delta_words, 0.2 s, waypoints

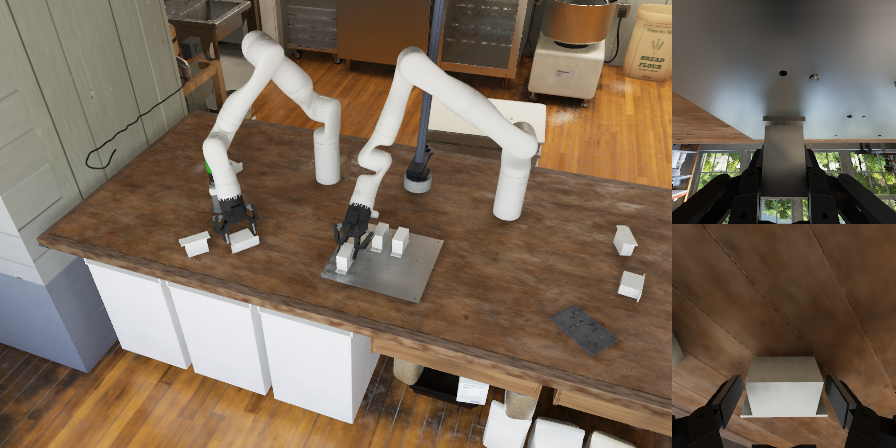R -346 1160 1410, 13 97 -21, 87 -1 50, 85. L 2 1143 1295, -30 60 -74, 92 0 -38, 32. Camera 1190, -2 62 78, 100 3 0

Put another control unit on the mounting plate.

R down 4 tipaway 0 L down 2 tipaway 0 close 9
